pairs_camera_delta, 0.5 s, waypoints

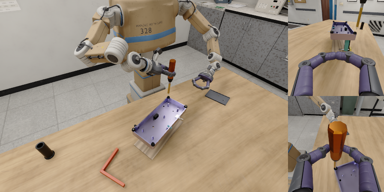R 133 -125 712, 78 3 63, 49 59 -64, 22, tips 0 -19 145, 0 19 146. L 328 -51 876, -65 62 -44, -76 -49 43, 0, tips 0 6 130, 0 -6 131. Base. Camera 717, -2 -74 -68

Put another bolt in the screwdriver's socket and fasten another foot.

R: position x=+1 y=+4 z=+3 rotation rx=-0.4 ry=+0.1 rz=-0.1 grip=-15 thumb thumb_x=+0 thumb_y=+28 thumb_z=-14 index index_x=+0 index_y=-39 index_z=-21 | L: position x=+0 y=+0 z=+0 rotation rx=+0.0 ry=+0.0 rz=+0.1 thumb thumb_x=+0 thumb_y=-1 thumb_z=-1 index index_x=+0 index_y=+4 index_z=-2 | base forward=+0 left=+0 turn_left=+0.0
